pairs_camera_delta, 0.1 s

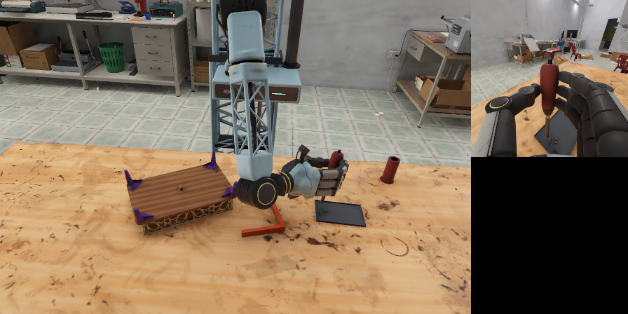R 286 34 933, 84 -19 51, 53 49 -69, 29, tips 0 -28 176, 30 24 178, 0 24 178, -30 21 178. Camera 702, 2 -83 -56

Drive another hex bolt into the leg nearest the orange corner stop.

position x=+1 y=+0 z=+1 grip=-15 thumb thumb_x=+0 thumb_y=+22 thumb_z=-8 index index_x=+0 index_y=-13 index_z=-4 middle middle_x=+0 middle_y=-13 middle_z=-4 ring ring_x=+0 ring_y=-10 ring_z=-4
